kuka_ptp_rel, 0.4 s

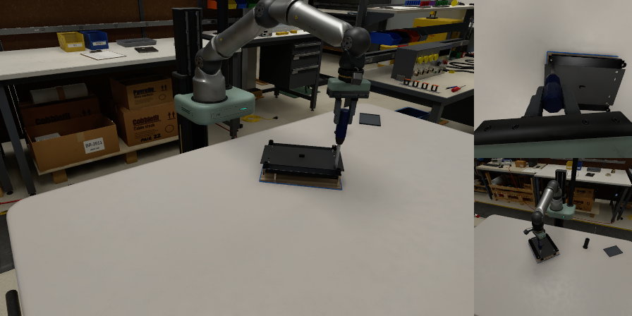R joints -11 51 -15 54 11 76 -143, 715 51 219, 0 -1 -100, -62 -79 0, 29. Torso joints 495. Base. Camera 1289 -777 576, -71 53 -46, 60 80 1

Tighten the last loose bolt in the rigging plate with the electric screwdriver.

PTP_REL {A1 0.03, A2 -0.25, A3 0.01, A4 -0.22, A5 -0.07, A6 0.44, A7 0.03}
GRIP(0.2)
